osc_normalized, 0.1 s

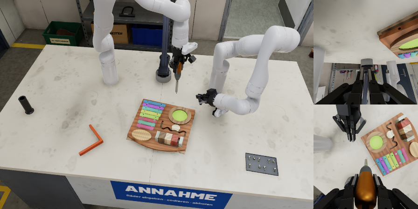R 212 90 274, 0 2 -100, 76 -65 -1, 34. L 237 223 102, -62 -58 -52, 66 -75 5, 8. Camera 1191 87 1103, -65 -7 -75, -11 99 0

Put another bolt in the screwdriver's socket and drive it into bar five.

[0.079, -0.115, -0.005, 0.000, 0.000, 0.000, 1.00, 0.089, 0.106, -0.006, 0.027, -0.092, -0.050, 0.79]
